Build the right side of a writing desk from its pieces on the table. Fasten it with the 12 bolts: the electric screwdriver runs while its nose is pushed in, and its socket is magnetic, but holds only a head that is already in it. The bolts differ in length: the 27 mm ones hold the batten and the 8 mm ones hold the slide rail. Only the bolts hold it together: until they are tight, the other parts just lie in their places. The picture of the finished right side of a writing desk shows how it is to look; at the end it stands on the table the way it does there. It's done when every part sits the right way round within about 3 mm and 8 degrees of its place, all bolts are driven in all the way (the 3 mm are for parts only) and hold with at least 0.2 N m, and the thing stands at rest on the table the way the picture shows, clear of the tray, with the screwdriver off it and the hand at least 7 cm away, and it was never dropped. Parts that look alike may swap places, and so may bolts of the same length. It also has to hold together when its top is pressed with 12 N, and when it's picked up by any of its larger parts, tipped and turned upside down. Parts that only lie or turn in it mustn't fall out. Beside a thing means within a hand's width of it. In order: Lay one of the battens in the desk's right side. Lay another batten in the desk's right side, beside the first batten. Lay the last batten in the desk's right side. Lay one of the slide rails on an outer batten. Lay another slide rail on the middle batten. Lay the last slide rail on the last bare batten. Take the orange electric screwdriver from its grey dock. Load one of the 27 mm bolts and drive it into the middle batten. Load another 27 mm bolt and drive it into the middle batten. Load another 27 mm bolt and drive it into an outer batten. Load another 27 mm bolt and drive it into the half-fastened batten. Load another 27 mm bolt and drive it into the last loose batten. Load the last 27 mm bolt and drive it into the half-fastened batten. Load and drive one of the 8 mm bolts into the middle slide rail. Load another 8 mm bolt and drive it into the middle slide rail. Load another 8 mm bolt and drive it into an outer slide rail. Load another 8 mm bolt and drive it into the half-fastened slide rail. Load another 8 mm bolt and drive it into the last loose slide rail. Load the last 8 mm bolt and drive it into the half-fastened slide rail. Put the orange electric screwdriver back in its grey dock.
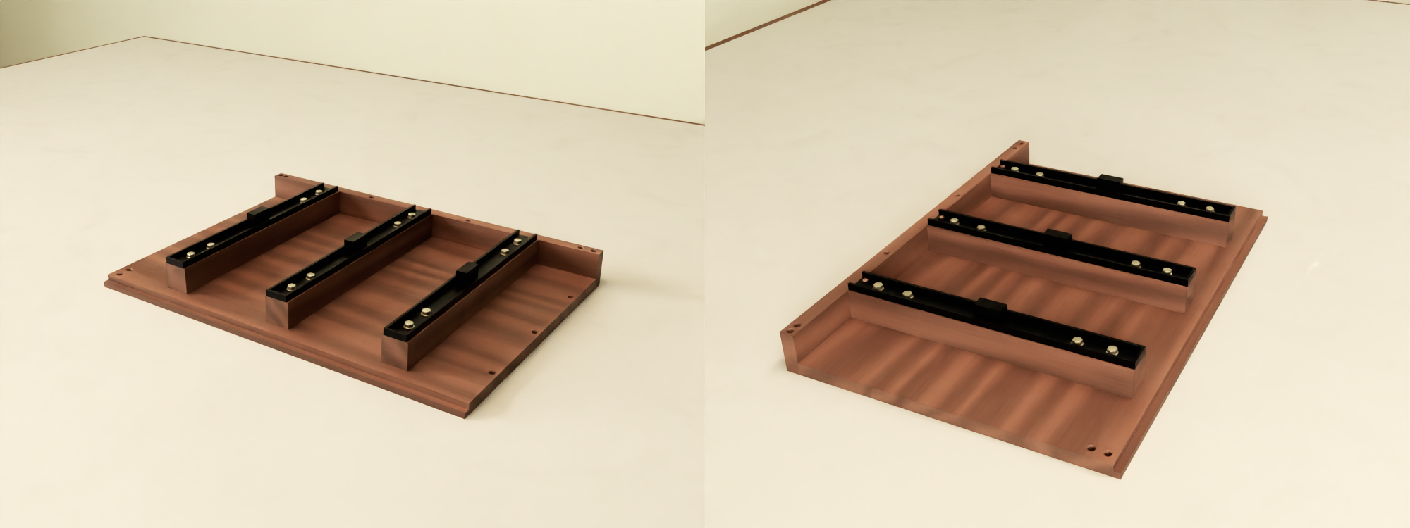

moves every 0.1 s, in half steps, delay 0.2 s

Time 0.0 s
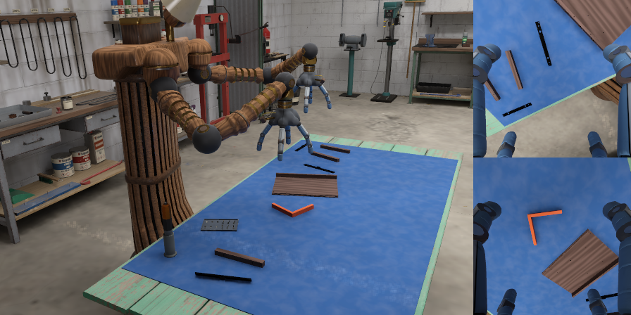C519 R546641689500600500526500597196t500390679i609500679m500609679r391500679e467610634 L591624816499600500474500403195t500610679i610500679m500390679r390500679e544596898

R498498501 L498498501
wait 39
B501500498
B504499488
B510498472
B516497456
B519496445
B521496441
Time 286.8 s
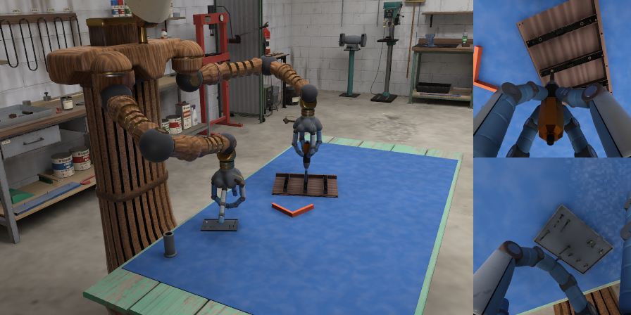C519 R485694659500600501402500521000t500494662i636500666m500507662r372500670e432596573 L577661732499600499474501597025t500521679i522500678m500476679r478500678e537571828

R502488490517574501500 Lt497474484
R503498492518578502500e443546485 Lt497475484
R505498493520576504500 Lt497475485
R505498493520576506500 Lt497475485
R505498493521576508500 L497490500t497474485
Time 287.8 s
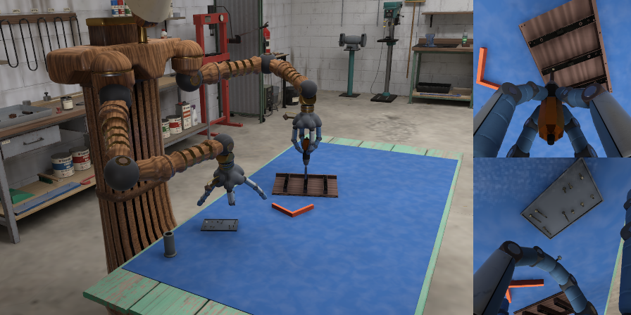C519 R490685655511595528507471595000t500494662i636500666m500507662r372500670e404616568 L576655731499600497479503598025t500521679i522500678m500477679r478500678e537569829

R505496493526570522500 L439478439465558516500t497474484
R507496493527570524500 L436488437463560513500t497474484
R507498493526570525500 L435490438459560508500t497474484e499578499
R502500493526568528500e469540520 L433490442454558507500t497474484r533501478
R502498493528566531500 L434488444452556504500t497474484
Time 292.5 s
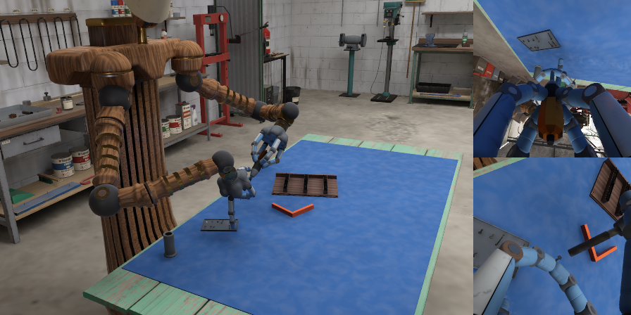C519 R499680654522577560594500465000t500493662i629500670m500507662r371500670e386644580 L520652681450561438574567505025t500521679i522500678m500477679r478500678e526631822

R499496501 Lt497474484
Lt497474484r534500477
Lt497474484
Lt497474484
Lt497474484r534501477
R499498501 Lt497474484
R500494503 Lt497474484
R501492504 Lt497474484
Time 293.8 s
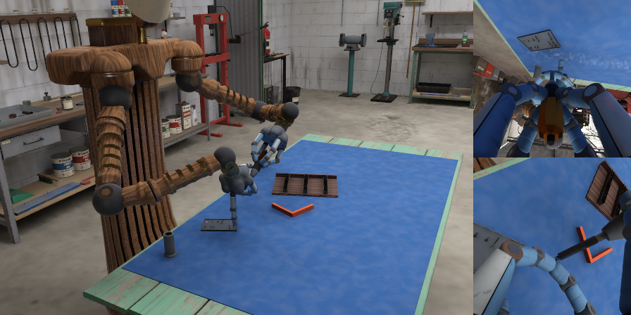C519 R501677656522577560594500465000t500493662i629500670m500507662r371500670e388644580 L520652681450561438574567505025t500521679i522500678m500477679r478500678e526631822

R503494506 Lt497474484
R501494504 L496498498496504496500t497474484
R500496503 L496498498491510490500t497474484
R500498503 L496498498482522478500t497474484e500504492
L496498498476532468500t497474484
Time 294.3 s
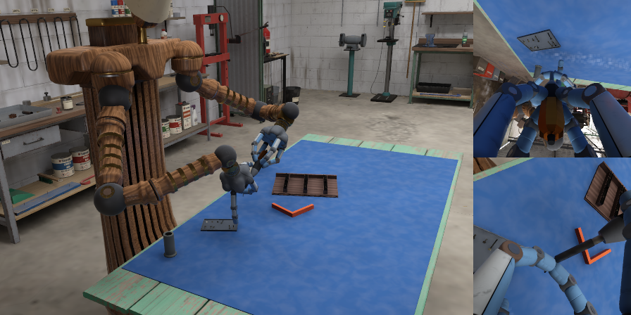C519 R501676657522577560594500465000t500493662i629500670m500507662r371500670e390644580 L520652681450560438575566503024t500521679i522500678m500477679r478500678e525631822

L496498498472536463500t497474484
L494498497468538462500t497474484e498516486
L494498497468540462500t497474484
L494498500476532468500t497474484
R499496501 L494498500496504496500t497474484
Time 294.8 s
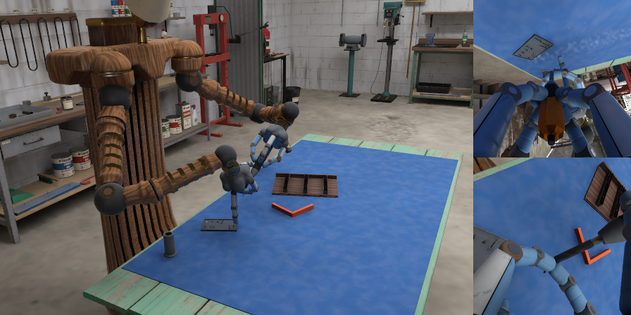C519 R501676657522577560594500465000t500493662i629500670m500507662r371500670e390644580 L520651681449561439586538467024t500521679i522500678m500477679r478500678e524634820

Rm501496497 L496500501519476523500t497474484
L497502500530464538500t497474484e507484505
L497500500527466535500t497474484r533501478
Rm502496497 L497500500507492507500t497474484i471501483
R500498503 L494498497485520481500t497474484
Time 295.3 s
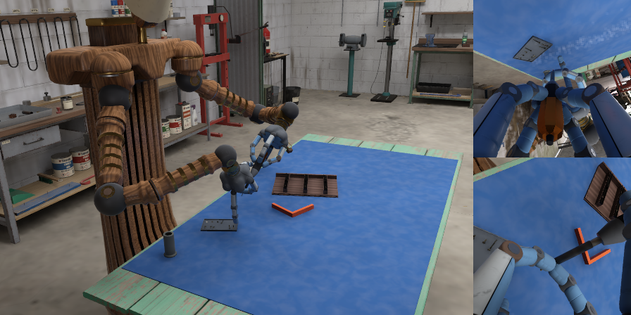C519 R501676657522577560594500465000t500493662i629500670m499507662r371500670e390643580 L520652681449561439586542470024t500521679i522500678m500477679r479500678e524634820

L494496497472536466500t497474484r534501478
R500496503 L494498500468540462500t497474483e499514487
L494498500468540459500t497474483
L494498500468540459500t497474484r533501478
L494498500468542462500t497474484e498512486
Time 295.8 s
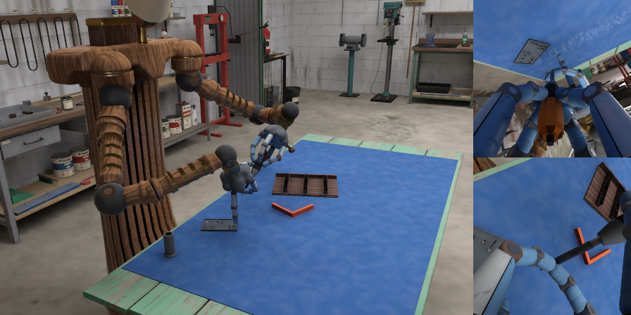C519 R502676657522577560594500465000t500493662i629500670m499507662r371500670e390643580 L520651681449561439585524453024t500521679i522500678m500477679r479500678e524635819

Rm503497498 L496500498472538466500t498474484
L496500498484522480500t498474484r534501478
Lt498474484
R500496503 Lt498474484r533501478
Lt498474484
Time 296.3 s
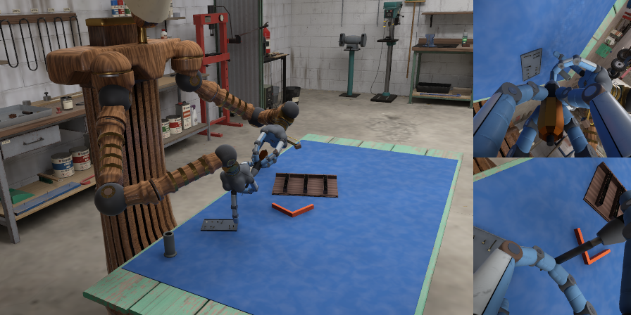C519 R501676658522577560594500465000t500493662i629500670m499506661r371500670e390644580 L520651681449562440567484427024t500521679i522500678m500476679r478500678e523638817

Lt498474484
Lt498474484
Lt498474484
R499498501i498500501r502500501 Lt498474484
Ri496500502m503498499r504500502 Lt498474484
R497500500t499502499i497500502m503499500r503500502 Lt498474484
R496502498i501500500m503500500r500499500 Lt498474484
R492506494i503500498r497500498 Lt498474484
R488510490i504500497m502500500r495500497 Lt498474484
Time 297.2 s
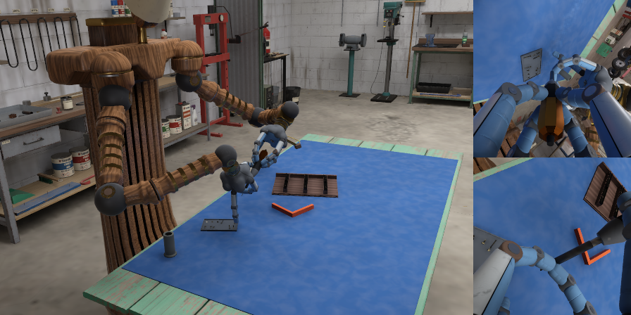C519 R501676658522577560594500465000t500493662i626500672m499506662r374500672e390644580 L520651681449562440566483427024t500521679i522500678m500476679r478500678e523638817

R481516482t500501499i505500497r494500497e479500498 Lt498474484
R477522478500500500500i505500497m499499500r495500497 L499496501t498474484i471501482
R480520478i504500497r496500497 Lt498474484
R484516482i503500498 Lt498474484
R489510491t500501500i503500498m499499499r497500498 Lt498474484
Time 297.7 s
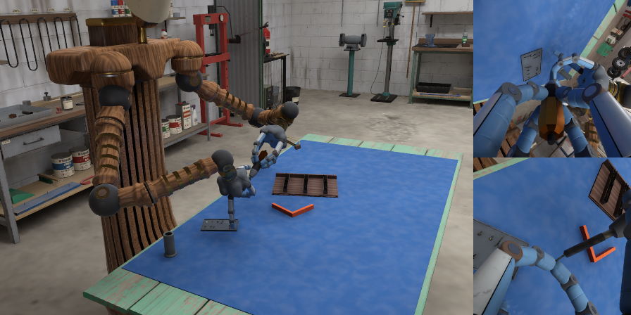C519 R498680654523577560594500465000t500493663i633500668m502508663r367500668e384645580 L519652680449562440566483427025t500521679i522500678m500477679r479500678e523639817

R496504498 Lt498474484
Ri501500499r498500499 Lt498474484
Ri501500499r499500499 Lt498474484
Lt498474484
Ri501500499 Lt498474484
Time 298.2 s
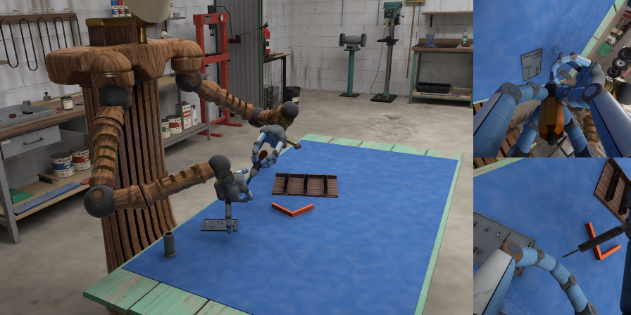C519 R496683651523577560594500465000t500493663i636500666m501507663r363500665e381646581 L519652680449562440566483427025t500521679i522500678m500477679r479500678e523638817

Ri501500499 Lt498474484
Lt498474484i471500482
Lt498474484
Lt498474484
Lt498474484
Rr499500500 Lt498474484
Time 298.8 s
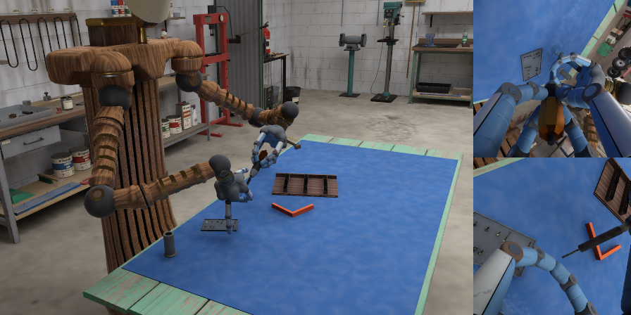C519 R496683651522577560594500465000t500493663i637500664m501507663r363500665e381646581 L519652680449562440566483427025t500521679i522500678m500477679r479500678e523638817

Lt498474484
Lt498474484
Rr498500498 Lt498474484
Lt498474484
Lt498474484
Lt498474484
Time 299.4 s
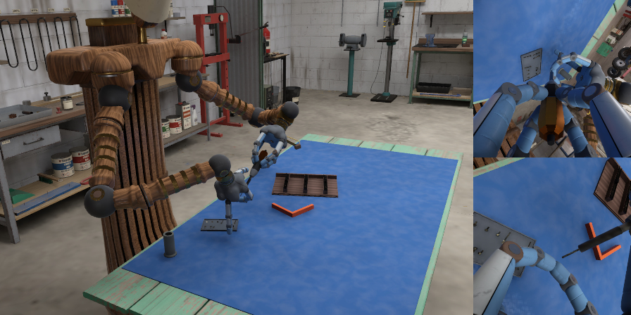C519 R496683651523577560594500465000t500493663i638500664m501507663r361500664e381646581 L519652680449562440566483427025t500521679i522500678m500477679r478500678e523638817

Lt498474484
Lt498474484
Lt498474484
Lt498474484
Lt498474484
R494498497t500500499i501500500m499499499r497500497 L501494504t498474484
R484494488t500496500i503500498m499503500r494500495 L509486510t498474484i470501482
R472490482496492496500i506500495r492500493 L523478519501496501500t498474484r533501479
R466490477487472482500t500495500i507500494m499505500 L537472534510490505500t498474484e513466518
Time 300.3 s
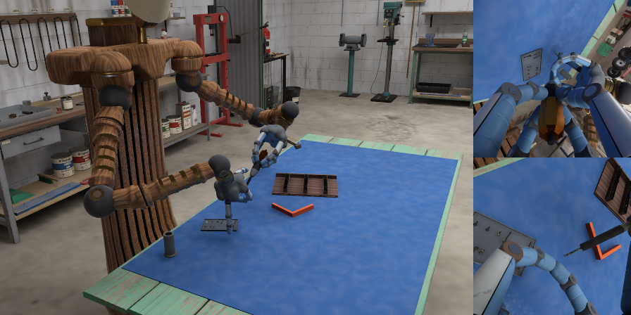C519 R495682651523577560594500465000t500493662i639500663m501507663r364500666e381646581 L520651681449562440566483427025t500521679i522500678m500477679r478500678e523638817

R467496479479454471500t500497500r491500492 L548472549521482511500t498474484
R480500494472442466500e507468478 L556480560535468517500t498474484e520436533
R494504503469438463500r495500496 L555486566544456522500t498474484
R498506504470434465500r496500496 L552490569549450523500t498474484e517424539
R497506506470432468500r498500498 L548492567547448522500t498474484
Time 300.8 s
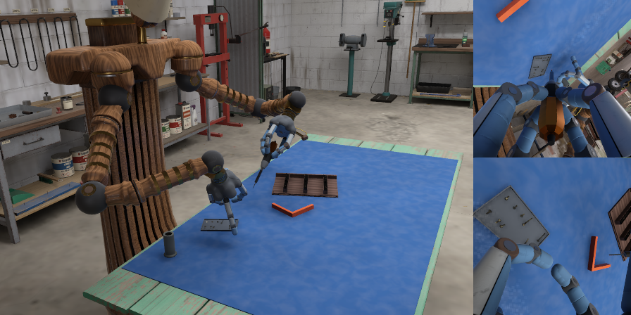C519 R489682646520582553596474504005t500487663i646500657m500512662r357500660e376640577 L533646693454569444580505440025t500521679i522500678m500477679r478500678e526628824

R494504505472432469500e535460476 L547492566546446520500t498474484e511424533
R494504505473432471500 L546492564545444519500t498474484
R496504504474432472500 L547490566543442514500t498474484
R496504504474430475500 L547490566542440513500t498474484e503426524
R494504505474428478500 L545492567538438511500t498474484
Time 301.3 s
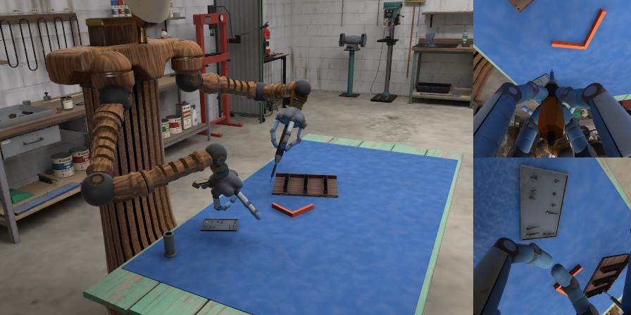C519 R488684647515590541559458569006t500487663i646500657m500512663r354500658e384631571 L547645712465583457593538498024t500521679i522500678m500477679r478500678e528608835

R494504505475428479500 L545494567538438509500t498474484e499430523
R495504507477426481500e546456485 L545498567537436507500t498474484
R497504506478426482500 L546498564534434504500t498474484
R496506504478426485500 L547496563532434503500t498474484
R494506505479424486500 L544494563528434501500t498474484e498442507
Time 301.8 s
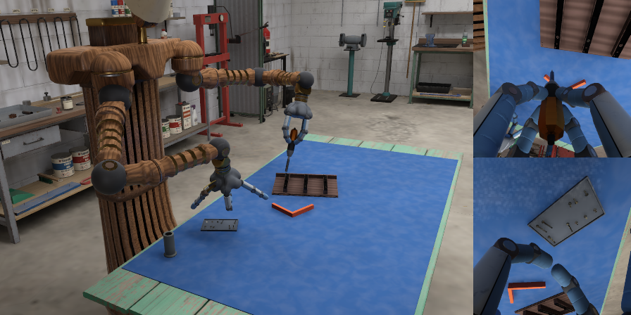C519 R487685649510595528490473596006t500487663i646500657m500512663r354500658e395619567 L561645731479594472569535564024t500521679i522500678m500477679r478500678e527589842

R496504504479424489500e554450497 L544490563527432497500t498474484
R494504505481424491500 L541490563526430495500t498474484
R496506504482424492500 L540492561524430494500t498474484
R493508504482424495500 L537506558520434492500t498474484
R494504503482422498500 L535520550516446491500t498474484
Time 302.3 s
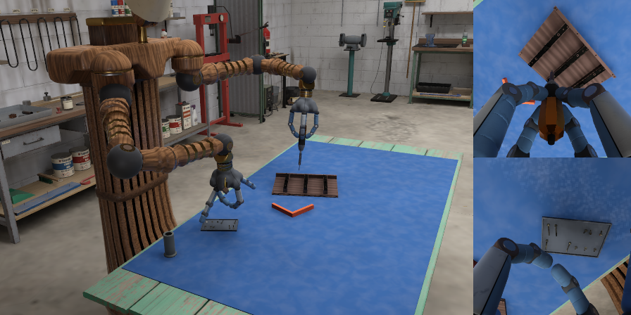C519 R486687650506599516429493570006t500487663i646500657m500512663r354500658e408606565 L574644748491599487519515597024t500521679i522500678m499477679r478500678e525572846

R494512503484426501500 L524536538512462492500t498474484m499537475
R497532503487434501500e553474516 L511536517507480496500t498474484e506508495
R497544503490448501500 L500524503t498474484r533500479
R496538498496474501500 L496506498t498474484
R494526497500494500500 Lt498474484
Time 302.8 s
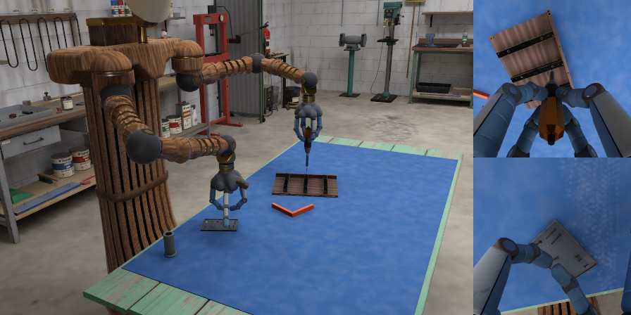C519 R485694650501600501400501501006t500487663i646500657m500512663r354500658e423595568 L583653760500600499475501597024t500521679i522500678m499477679r478500678e524570847

R493512498 Lt498474484
R496502501 L496496498t498474484
Lt498474484
Lt498474484
R499498499 Lt498474484
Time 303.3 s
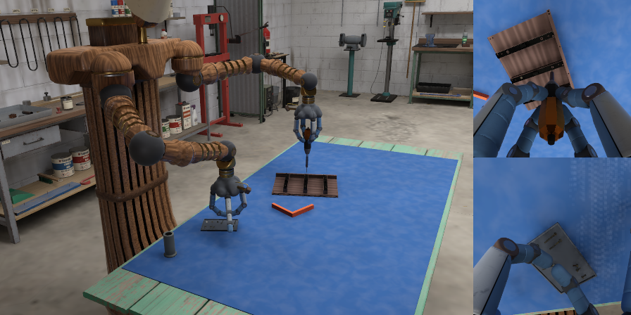C519 R485699650500600500400500494006t500487663i646500657m500512663r354500658e426597570 L582653760500600499475501597024t500521679i522500678m499477679r478500678e524571847

Lt498474484
Lt498474484
Lt498474484
Lt498474484
Lt498474484
Lt498474484i470502481
Lt498474484
Lt498474484m500537475
Lt498474484
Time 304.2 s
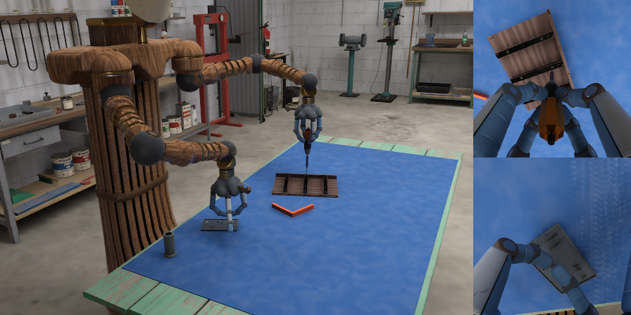C519 R485699650500600500400500494006t500487663i646500657m500512663r354500658e426597570 L582653760500600499475501597024t500521679i522500678m499477679r478500678e524571847

Lt498474484m499537475
Lt498474484i470501481
Lt498474484
Lt498474484
Lt498474484
Lt498474484
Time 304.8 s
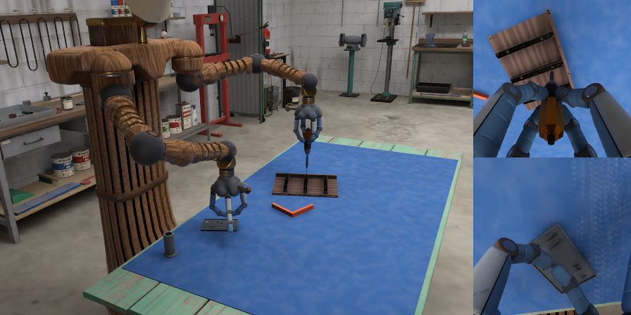C519 R485699650500600500400500494006t500487663i646500657m500512663r354500658e426597570 L582653760500600499475501597024t500521679i522500678m500477679r478500678e524571847

Lt498474484
Lt498474484
Lt498474484
Lt498474484
L497500500t498474484
L496512501t498474484
L496522501t498474484
L496522501t498474484
L496514501t498474484
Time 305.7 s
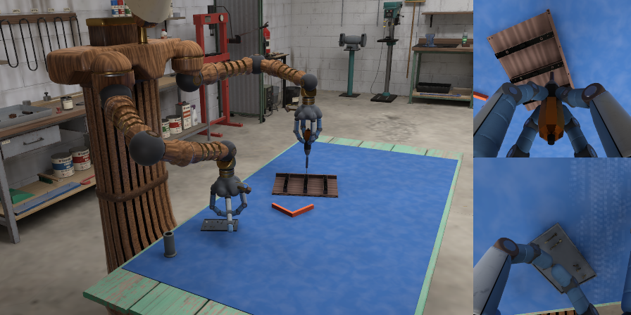C519 R485699650500600500400500494006t500487663i646500657m500512663r354500658e426597570 L582655760500600499475501597024t500521679i522500678m500477679r478500678e524572847

Lt498474484
Lt498474484
Lt498474484
Lt498474484
Lt498474484
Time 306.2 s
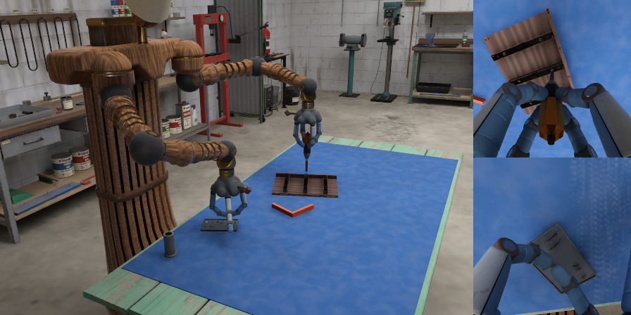C519 R485699650500600500400500494006t500487663i646500657m500512663r354500658e425597570 L582659761500600499475501597024t500521679i522500678m500477679r478500678e524575848

Lt498474484
Lt498474484r532501479
L497498500t498474484
L496500501t498474484
L496500501t498474484
L497500500t498474484
L497500500t498474484
L496502501t498474484i470500481e503498497
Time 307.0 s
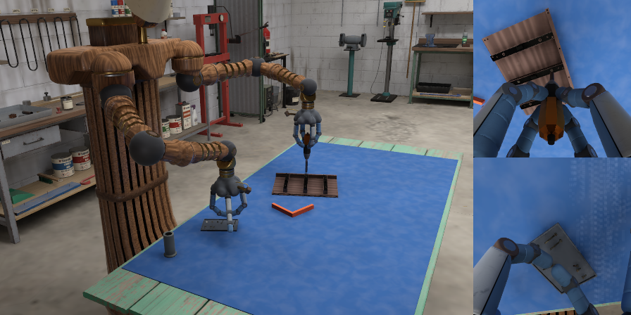C519 R485699650500600500400500494006t500487663i646500657m500512663r354500658e426597570 L582660761500600499475501597024t500521679i522500678m500477679r478500678e523575848

L496502501t498474484
Lt498474484
L496498498t498474484i470501481
Lt498474484
Lt498474484
